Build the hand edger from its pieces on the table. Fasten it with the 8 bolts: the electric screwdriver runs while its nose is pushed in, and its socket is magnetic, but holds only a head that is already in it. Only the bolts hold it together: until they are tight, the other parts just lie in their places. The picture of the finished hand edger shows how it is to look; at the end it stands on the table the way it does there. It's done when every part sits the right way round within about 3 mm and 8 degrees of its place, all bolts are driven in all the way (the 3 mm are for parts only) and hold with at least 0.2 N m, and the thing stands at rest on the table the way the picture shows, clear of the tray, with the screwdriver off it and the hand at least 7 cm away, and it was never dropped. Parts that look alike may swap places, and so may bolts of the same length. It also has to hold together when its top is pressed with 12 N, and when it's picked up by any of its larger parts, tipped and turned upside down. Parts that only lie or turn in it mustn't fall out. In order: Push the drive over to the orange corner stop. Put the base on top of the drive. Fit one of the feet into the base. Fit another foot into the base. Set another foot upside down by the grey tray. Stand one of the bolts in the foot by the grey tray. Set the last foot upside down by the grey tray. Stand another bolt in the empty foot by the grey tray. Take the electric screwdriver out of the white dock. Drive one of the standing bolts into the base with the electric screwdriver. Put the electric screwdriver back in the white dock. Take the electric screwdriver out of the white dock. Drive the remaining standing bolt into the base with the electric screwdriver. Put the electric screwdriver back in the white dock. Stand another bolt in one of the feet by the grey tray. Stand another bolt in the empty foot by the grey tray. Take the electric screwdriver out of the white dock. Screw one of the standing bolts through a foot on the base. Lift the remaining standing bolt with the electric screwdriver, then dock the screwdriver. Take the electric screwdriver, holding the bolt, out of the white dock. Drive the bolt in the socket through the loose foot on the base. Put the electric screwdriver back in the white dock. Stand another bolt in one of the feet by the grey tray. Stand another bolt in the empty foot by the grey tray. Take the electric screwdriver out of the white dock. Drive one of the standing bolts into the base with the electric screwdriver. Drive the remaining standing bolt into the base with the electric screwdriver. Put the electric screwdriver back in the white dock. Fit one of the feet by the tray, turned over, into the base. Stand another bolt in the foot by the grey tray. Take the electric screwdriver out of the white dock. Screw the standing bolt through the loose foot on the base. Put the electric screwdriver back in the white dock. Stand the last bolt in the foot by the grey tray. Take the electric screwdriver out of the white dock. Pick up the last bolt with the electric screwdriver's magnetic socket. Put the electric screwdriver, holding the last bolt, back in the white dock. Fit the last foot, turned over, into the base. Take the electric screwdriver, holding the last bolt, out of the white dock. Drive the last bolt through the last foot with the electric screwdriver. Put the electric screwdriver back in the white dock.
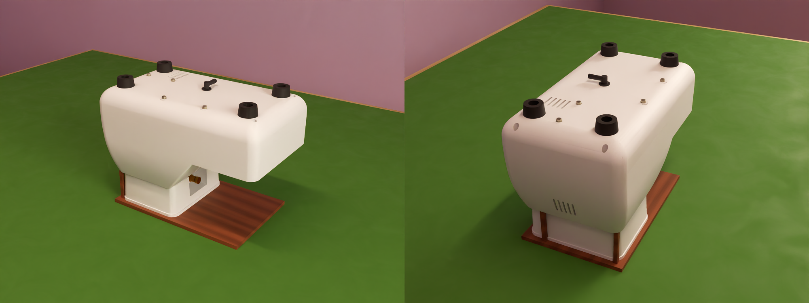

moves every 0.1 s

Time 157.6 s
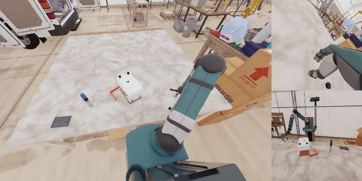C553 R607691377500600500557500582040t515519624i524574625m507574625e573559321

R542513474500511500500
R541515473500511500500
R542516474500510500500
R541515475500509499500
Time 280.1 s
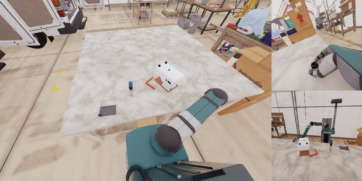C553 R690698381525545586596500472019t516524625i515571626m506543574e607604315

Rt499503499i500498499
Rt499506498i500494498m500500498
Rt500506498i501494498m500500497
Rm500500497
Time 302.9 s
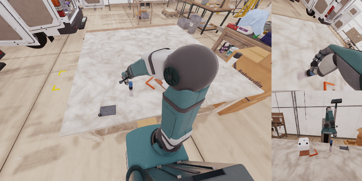C553 R479642373500600500454500589019t516531624i524565625m507565625e527533288

R473541478500493501500
R472540478500492501500
R472539478500492500500
R473538478500492500500
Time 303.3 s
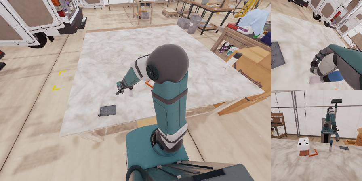C553 R468660364500600500444500583019t516531624i524565625m507565625e519537296

R473539478500492500500
R473540480500492500500
R473540482500493501500
R474538482500493501500
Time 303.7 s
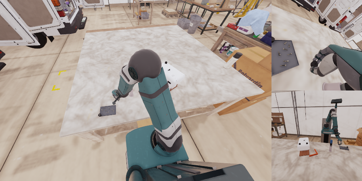C553 R458675357501600500436500576019t516531624i524565625m507565625e507545305

R476535482500493500500
R482529487500495500500
R489521492
R495510496500499501500
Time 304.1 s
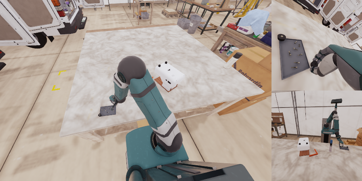C553 R451688351500600500430500571019t516531624i524565625m507565625e497553310

R498503498
hold
hold
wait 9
R500501500
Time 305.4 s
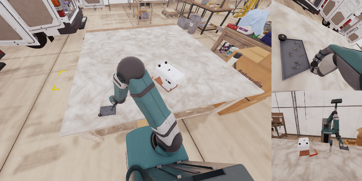C553 R450689351500600500430500571019t516531624i524565625m507565625e496554310

R500506500
R501512501
R501514501
R501513500
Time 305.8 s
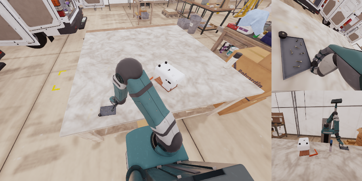C553 R451693351500600500430500571019t516531624i524565625m507565625e494557313

R501509500
R500505500
R500502500
hold
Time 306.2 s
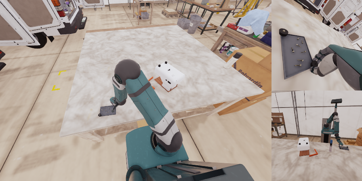C553 R451696351500600500430500571019t516531624i524565625m507565625e492559314

Rt501506498
hold
Rt501505499i499497500
Rt500502500i500499500m500499500
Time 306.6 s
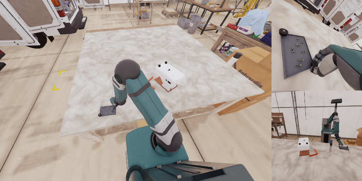C553 R451696351500600500430500571019t516531624i524565625m507565625e492559314

Rt500499500i500501500m500501500
Rt500498500i500502500m500502500
hold
hold
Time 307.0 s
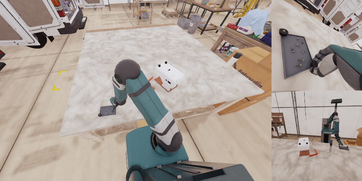C553 R451695351500600500430500571023t516529624i524566625m507566625e492559314

Rt500499500i500502500m500502500
Rt500496500i500503500m500504500
Ri500503500
Rt500496500
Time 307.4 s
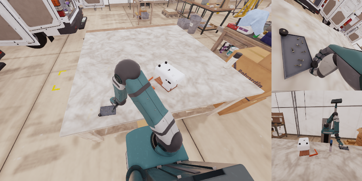C553 R451696351500600500430500571029t516526624i524569625m507570625e492559314

Rt500497500i500502500m500502500
Rt500495500i500505500m500504500
hold
hold
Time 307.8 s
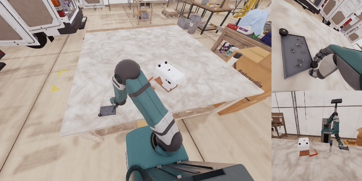C553 R451696351500600500430500571038t515521624i524574625m507574625e492559314

hold
R500494500
R501485499
R503481497
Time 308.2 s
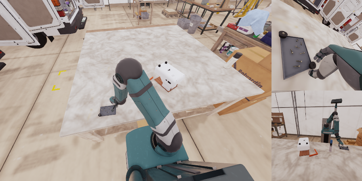C553 R451691351500600500430500571039t515520624i524575625m507574625e494557312

R504482496
R503488498
hold
R500499500
hold
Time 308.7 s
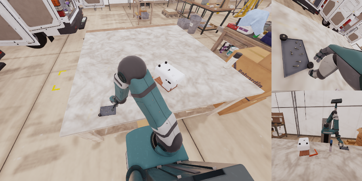C553 R452687350500600500430500571039t515520624i524575625m507574625e497553309

hold
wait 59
Rt500496501i500504501m499496498
Rt499486502i497515502m498483487
Rt500479501i496521501m499471468
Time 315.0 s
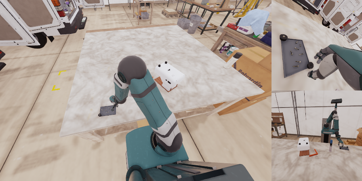C553 R452687350500600500430500571044t515515625i523581627m505567621e497553309

Rt501476499i495524498m500476459
Rt500480497i494517496m501488465
Rm501498485
Rm501499494
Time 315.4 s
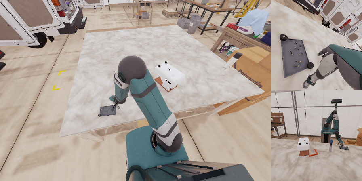C553 R452687350500600500430500571071t515489623i516605624m506544578e497553309

Rm500500497
hold
hold
Rm500500499
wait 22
Rt501503501i500496501
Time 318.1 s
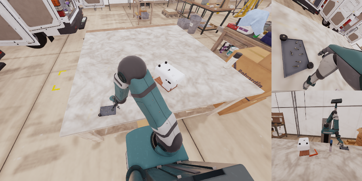C553 R452687350500600500430500571072t515487623i515606624m506543574e497553309

R497501497t501512502i500482499
R492503493499499501500i500483498
R486504487498499502500t500512500i500486491
R481504481497499503500t500509495i501487484
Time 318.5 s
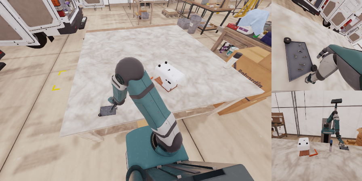C553 R447689346498600498429500571047t516502625i515584619m506543574e495554308

R479504479497499503500t500510490i501489486
R479504478497498503500t500512483i501490492
R482503482t500511486i501491498
R487503487498499502500t500511491i501488500
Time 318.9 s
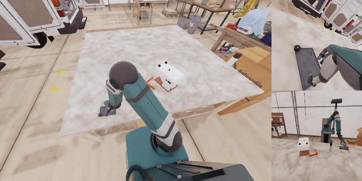C553 R439690338495600495428500569025t516516608i517570607m506543574e490555306

R492502492t501510497i501488500
Rt501512499i501490500
Rt501509500i500495500
Rt501506500i501496500
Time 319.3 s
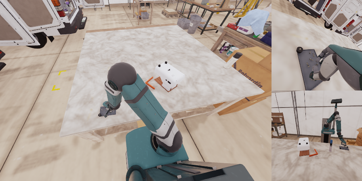C553 R438691337494600494428500569007t517529607i518560608m506543574e489556305

Rt500506500i500498500
Rt500503500
Rt500501498i501495498m500500499
Rt501506495i502490494m500500497
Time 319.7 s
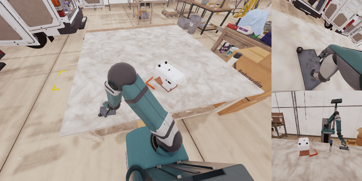C553 R438691337494600494428500569002t517533606i519557608m506543574e489556305

Rt502511494i503488493m500500497
Rt501509496i501493496m500500497
Rt499499503i498508504m500500502
hold
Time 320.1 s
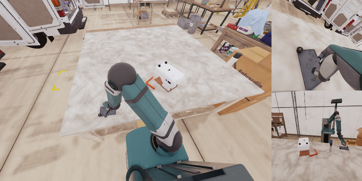C553 R438691337494600494428500569000t518538604i519553605m506543572e489556305

Rt500497503
Rm500500502
Rt500499501i500501501
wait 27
R499501499
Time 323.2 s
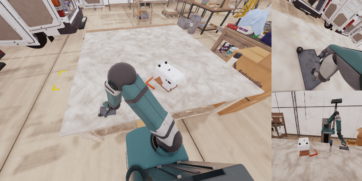C553 R438691337494600494428500569000t518536607i519558608m506543575e489556305

R496508495500498500500t500503499i500497499m500500499
R493515491500497500500t501504498i501496498m500500497
R492517491500497500500t501506497i501495497
R493515493i501496498m500500497
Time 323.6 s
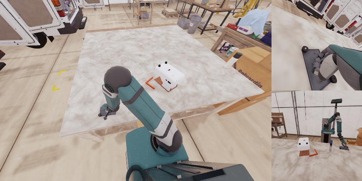C553 R435697334494600494425500566000t518541604i519554606m506543572e485560305

R497512497500499500500m500500497
R500509499m500500497
R502505502t500502500i500498500m500500497
R504501504500501500500t500503499m500500497
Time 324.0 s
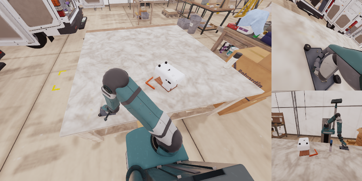C553 R435700334495600494425500566000t518541605i519553606m506543568e482563307

R505500506500502500500i500497499m500500497
R505500506500502500500t500504499m500500497
R505500507500502500500m500500497
R506500507500502500500m500501498
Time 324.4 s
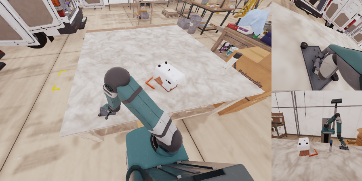C553 R437700337494600494427500568000t518542605i519553606m506543564e483563308

R505495504i501496499
R503489502500501500500m500501499
R505481506500502500500m500501499
R508477510500503500500t500504498
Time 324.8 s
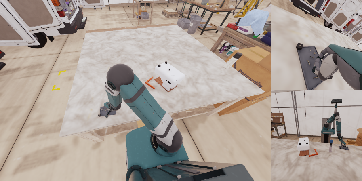C553 R439694339494600494429500570000t518542606i520552607m506545563e487559307

R508479510500503500500i500496498
R506483508500503500500
R504490505t501505498
hold
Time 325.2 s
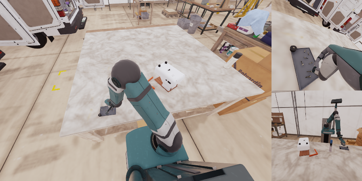C553 R441688341494600494431500572000t517542606i519552607m506545563e492554306

R500500501
hold
Rt501505497
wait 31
R500500500501499500500
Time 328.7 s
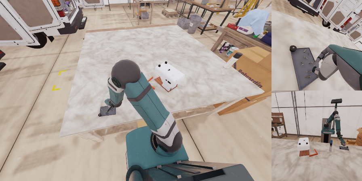C553 R441688342494600494431500572000t518542606i519552607m506545563e492554306

R499502499502496499500
R498503497504493498500
R497504495507489497500
R496505494509486496500
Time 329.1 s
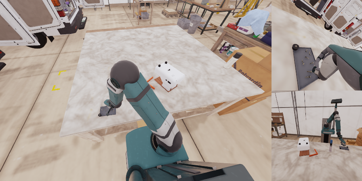C553 R441689341497600500424498565000t518542606i519552607m506545563e491555306

R497506493509485496500
R497507492509485496500
R497507492510485496500
R497506493510485496500
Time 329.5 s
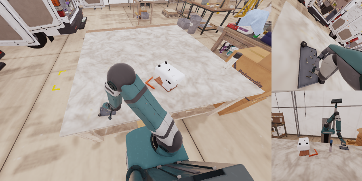C553 R439692338502599514411495545000t518542606i519552607m506545563e487557305

R497506493510486496500
R497507493510486496500
R496507494510486496500
R496507494510486496500
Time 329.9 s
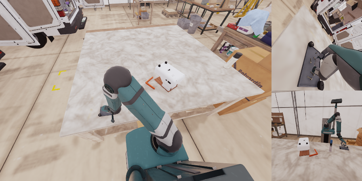C553 R438695336503595530403496524000t518542606i519552607m506545563e484560305

R497507494510486496500
R497507493510487497500
R497506494509489497500
R498505496507491498500
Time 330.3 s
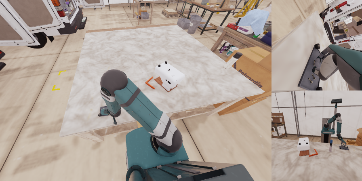C553 R437698334501590544400499504000t518542606i519552607m506545563e481563304

R499507497504495499500
R500508499
R499505503
R499502507500501500500
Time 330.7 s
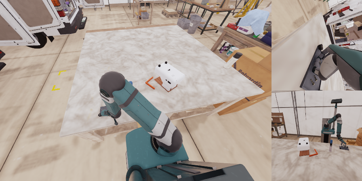C553 R436700334500588547400500500000t518542606i519552607m506545563e479565305

R499500508
R499499507500501500500
R500495505
R501492503499502500500
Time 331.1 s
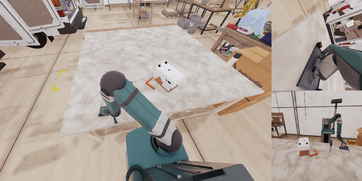C553 R436699337501588547400500501000t518542606i519552607m506545563e480565306

R501492502496505501500
R500494502494508503500
R501495502492510504500
R502495503490512504500
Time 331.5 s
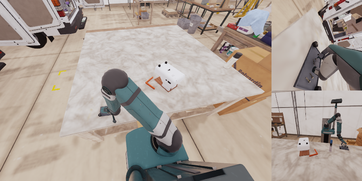C553 R436697338502592539401497512000t518542606i519552607m506545563e482562305

R501495504489514504500
R501495504489514504500
R502495503489514504500
R502495504489514504500
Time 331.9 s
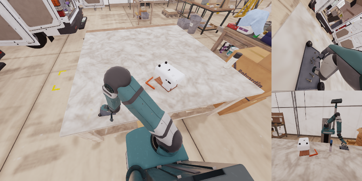C553 R437695338503597523406495533000t518542606i519552607m506545563e484560306

R501494504490514504500
R501494504490515504500
R502495504490515504500
R502495505490515504500
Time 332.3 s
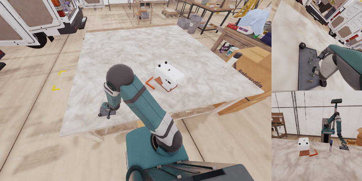C553 R437693339500600509414496551000t518542606i519552607m506545563e487558306

R502495505491514504500
R502496503492512504500
R501497502494509503500
R501498502496506502500
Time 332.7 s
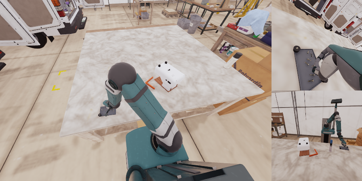C553 R438691340495600496427499569000t518542606i519552607m506545563e489557306

R501499502498503501500
hold
hold
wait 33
R499502499501499500500t501504497
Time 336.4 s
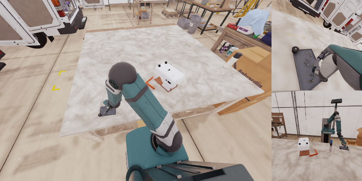C553 R438691341494600494429500571000t518542606i519552607m506545563e489557307

R496508496503497502500t500501499i500499499m500500502
R493514494505495503500t500494501i499505501m500499507
R492516493506495504500t500492501i499508501m500499510
R494516494505496504500
